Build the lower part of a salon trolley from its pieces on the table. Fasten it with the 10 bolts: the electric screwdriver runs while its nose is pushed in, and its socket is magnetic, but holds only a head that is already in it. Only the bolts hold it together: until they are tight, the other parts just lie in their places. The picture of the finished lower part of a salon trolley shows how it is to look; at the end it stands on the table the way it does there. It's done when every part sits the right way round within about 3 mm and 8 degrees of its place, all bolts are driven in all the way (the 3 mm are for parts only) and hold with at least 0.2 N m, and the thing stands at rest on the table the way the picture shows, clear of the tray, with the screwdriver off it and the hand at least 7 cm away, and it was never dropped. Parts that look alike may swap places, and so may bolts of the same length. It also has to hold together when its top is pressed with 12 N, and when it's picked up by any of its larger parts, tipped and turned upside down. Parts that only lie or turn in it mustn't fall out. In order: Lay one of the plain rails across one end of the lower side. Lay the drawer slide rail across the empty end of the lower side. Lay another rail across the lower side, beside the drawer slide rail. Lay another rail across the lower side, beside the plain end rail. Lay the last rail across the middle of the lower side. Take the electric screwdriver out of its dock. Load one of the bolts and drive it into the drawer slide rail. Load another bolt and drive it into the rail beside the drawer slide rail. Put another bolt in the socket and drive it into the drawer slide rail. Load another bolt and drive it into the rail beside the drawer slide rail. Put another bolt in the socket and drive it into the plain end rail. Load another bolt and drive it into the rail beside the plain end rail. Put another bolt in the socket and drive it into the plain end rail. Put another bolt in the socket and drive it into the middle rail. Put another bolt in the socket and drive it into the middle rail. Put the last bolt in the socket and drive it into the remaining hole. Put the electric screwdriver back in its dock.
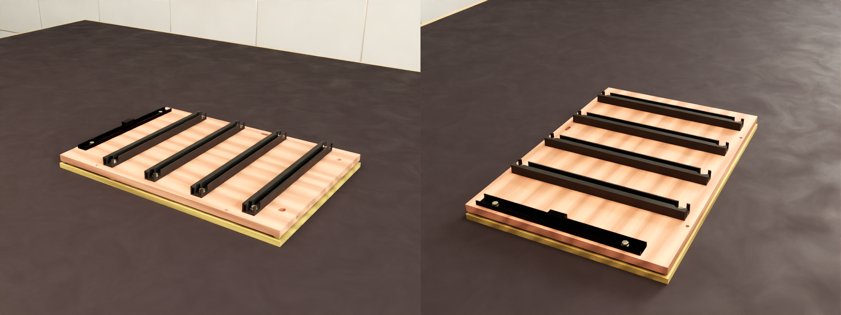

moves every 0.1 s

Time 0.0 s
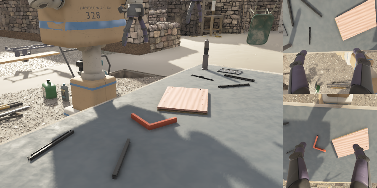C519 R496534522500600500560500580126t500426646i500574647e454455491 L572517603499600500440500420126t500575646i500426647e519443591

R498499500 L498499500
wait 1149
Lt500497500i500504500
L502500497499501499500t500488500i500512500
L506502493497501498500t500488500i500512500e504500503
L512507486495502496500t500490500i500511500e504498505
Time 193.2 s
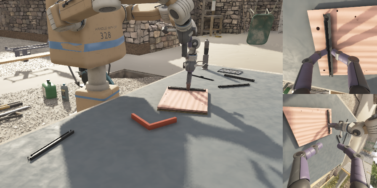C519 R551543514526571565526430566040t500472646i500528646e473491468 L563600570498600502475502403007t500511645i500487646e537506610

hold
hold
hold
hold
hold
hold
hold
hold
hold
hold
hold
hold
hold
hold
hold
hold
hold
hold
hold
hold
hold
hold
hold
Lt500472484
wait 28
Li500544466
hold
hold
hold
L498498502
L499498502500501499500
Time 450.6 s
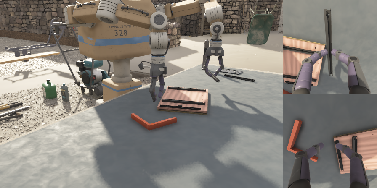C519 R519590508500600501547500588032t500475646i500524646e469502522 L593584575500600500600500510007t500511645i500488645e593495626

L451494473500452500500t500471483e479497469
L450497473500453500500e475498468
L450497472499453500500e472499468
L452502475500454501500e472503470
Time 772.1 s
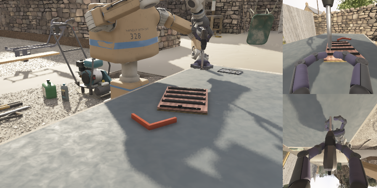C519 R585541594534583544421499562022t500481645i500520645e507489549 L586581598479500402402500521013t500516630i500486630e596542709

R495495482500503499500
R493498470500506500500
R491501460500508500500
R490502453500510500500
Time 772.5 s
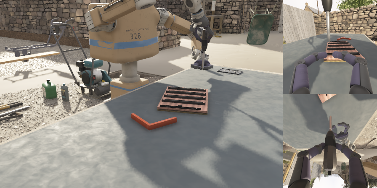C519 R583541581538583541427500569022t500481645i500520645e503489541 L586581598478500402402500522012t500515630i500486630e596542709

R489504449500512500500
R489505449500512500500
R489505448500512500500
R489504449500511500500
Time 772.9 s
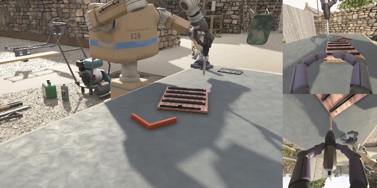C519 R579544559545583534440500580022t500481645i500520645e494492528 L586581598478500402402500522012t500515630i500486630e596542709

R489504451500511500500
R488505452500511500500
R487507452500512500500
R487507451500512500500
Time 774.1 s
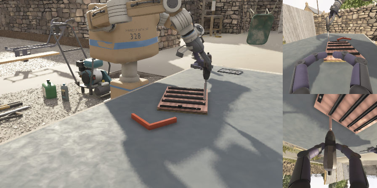C519 R572561517553583518470499595022t500481645i500520645e480504513 L586581598478500402402500522012t500515630i500486630e596542709

hold
hold
hold
hold
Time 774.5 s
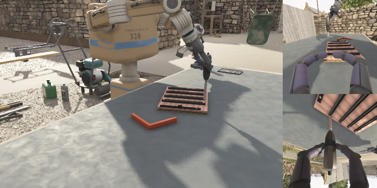C519 R571561517553583517470499595022t500481645i500520645e479504513 L586581598478500402402500522012t500515630i500486630e596542709

hold
hold
hold
hold
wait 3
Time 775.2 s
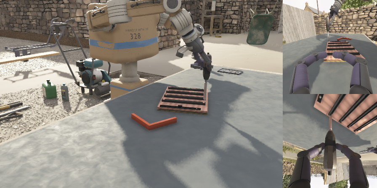C519 R571561517553583517470499595022t500481645i500520645e479504513 L586581598478500402402500522012t500515630i500486630e596542709

hold
hold
hold
hold
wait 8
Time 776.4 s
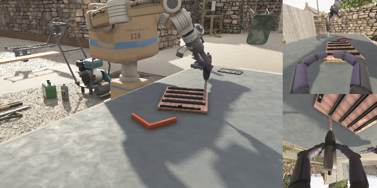C519 R571561517553583517470499595022t500481645i500520645e479504513 L586581598478500402402500522012t500515630i500486630e596542709

hold
hold
hold
hold
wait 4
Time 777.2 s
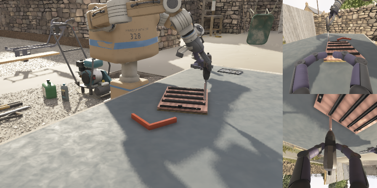C519 R571561517553583517470499595022t500481645i500520645e479504513 L586581598478500402402500522012t500515630i500486630e596542709

hold
hold
hold
hold
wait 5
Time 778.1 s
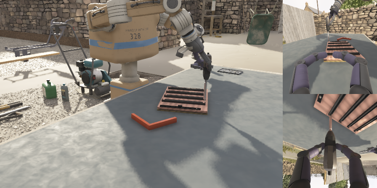C519 R571561517553583517470499595022t500481645i500520645e479504513 L586581598478500402402500522012t500515630i500486630e596542709

hold
hold
hold
hold
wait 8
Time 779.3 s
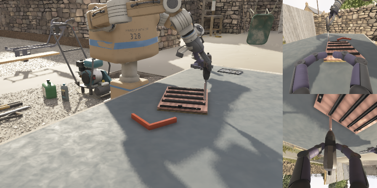C519 R571561517553583517470499595022t500481645i500520645e479504513 L586581598478500402402500522012t500515630i500486630e596542709

hold
hold
hold
hold
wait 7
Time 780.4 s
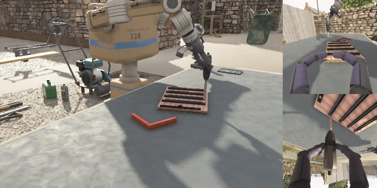C519 R571561517553583517470499595022t500481645i500520645e479504513 L586581598478500402402500522012t500515630i500486630e596542709

hold
hold
hold
hold
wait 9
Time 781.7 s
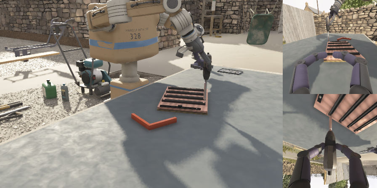C519 R571561517553583517470499595022t500481645i500520645e479504513 L586581598478500402402500522012t500515630i500486630e596542709

hold
hold
hold
hold
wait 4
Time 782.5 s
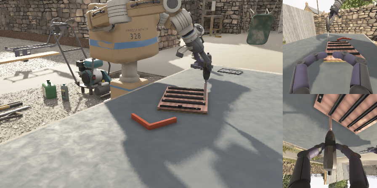C519 R571561517553583517470499595022t500481645i500520645e479504513 L586581598478500402402500522012t500515630i500486630e596542709

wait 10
Ri500455471
hold
hold
hold
hold
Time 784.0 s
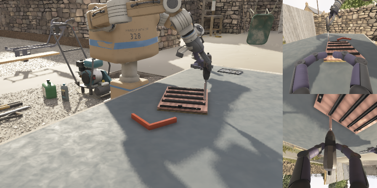C519 R571561517553583517470499595022t500481645i500520645e479504513 L586581598478500402402500522012t500515630i500486630e596542709

hold
hold
hold
hold
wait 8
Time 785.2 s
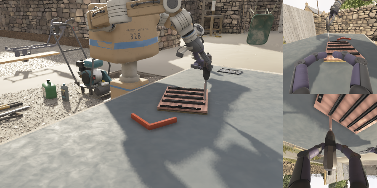C519 R571561517553583517470499595022t500481645i500520645e479504513 L586581598478500402402500522012t500515630i500486630e596542709

hold
hold
hold
hold
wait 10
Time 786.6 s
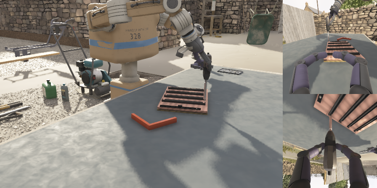C519 R571561517553583517470499595022t500481645i500520645e479504513 L586581598478500402402500522012t500515630i500486630e596542709

hold
hold
hold
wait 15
R497498500
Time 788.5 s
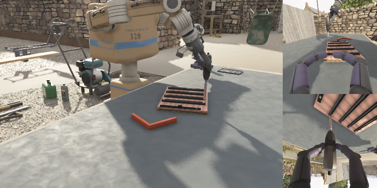C519 R571561517553583517470499595022t500481645i500520645e479504513 L586581598478500402402500522012t500515630i500486630e596542709

R497500501
R497502501
R497504501
R497504501
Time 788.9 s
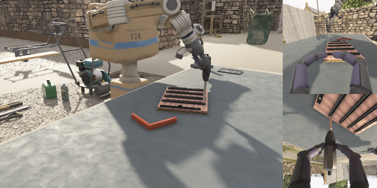C519 R571563517553583517470499595022t500481645i500520645e479505513 L586581598478500402402500522012t500515630i500486630e596542709

R498503501
hold
R499500500
hold
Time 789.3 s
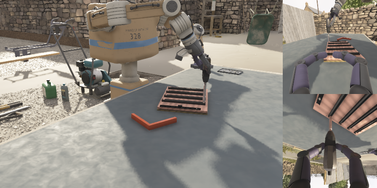C519 R571564517553583517470499595022t500481645i500520645e479506513 L586581598478500402402500522012t500515630i500486630e596542709

hold
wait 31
R498497501
hold
R498499501
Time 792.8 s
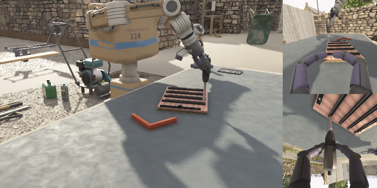C519 R571564517553583517470499595022t500481645i500520645e479506513 L586581598478500402402500522012t500515630i500486630e596542709

R498501501
R499501501
Rt500531484
hold
R498498501
hold
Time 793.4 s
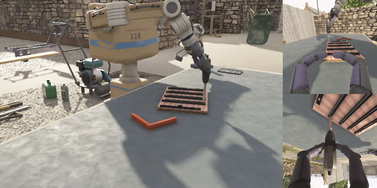C519 R571565518553583517470499595022t500481645i500520645e479506513 L586581598478500402402500522012t500515630i500486630e596542709

hold
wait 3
R498501501
R498503501
R498504500
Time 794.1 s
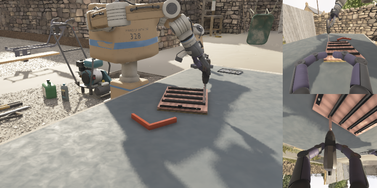C519 R571566518554583517470499595022t500481645i500520645e478507512 L586581598478500402402500522012t500515630i500486630e596542709

R498505500
hold
hold
R498503501
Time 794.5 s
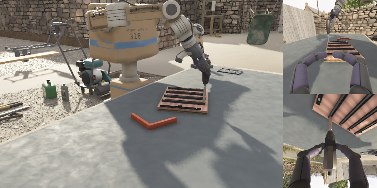C519 R571566518554582517470499595022t500481645i500520645e478507512 L586581598478500402402500522012t500515630i500486630e596542709

R498504501
hold
hold
hold
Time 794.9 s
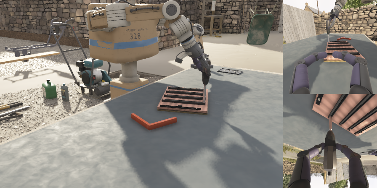C519 R571566518554582517470500595022t500481645i500520645e478508512 L586581598478500402402500522012t500515630i500486630e596542709

R498504501
hold
hold
hold
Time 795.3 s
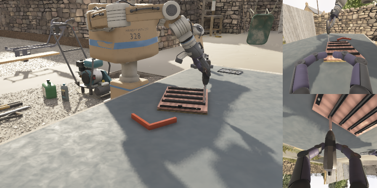C519 R571567518554582517470500595022t500481645i500520645e479508512 L586581598478500402402500522012t500515630i500486630e596542709

hold
R497504500
hold
hold
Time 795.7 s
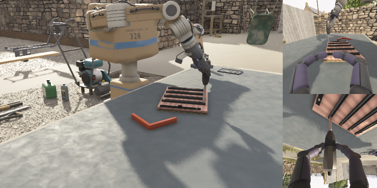C519 R571567518554582517470500595022t500481645i500520645e478508512 L586581598478500402402500522012t500515630i500486630e596542709

hold
R498504501
hold
hold
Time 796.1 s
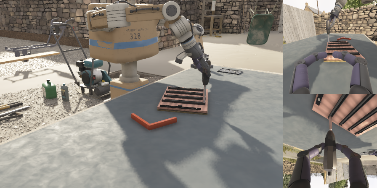C519 R571567518554582517470500595022t500481645i500520645e478508512 L586581598478500402402500522012t500515630i500486630e596542709

hold
hold
R498504501
hold
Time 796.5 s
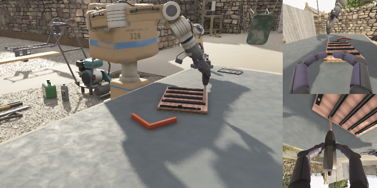C519 R571567518554582517470500595022t500481645i500520645e479508512 L586581598478500402402500522012t500515630i500486630e596542709

hold
R497504500
hold
hold
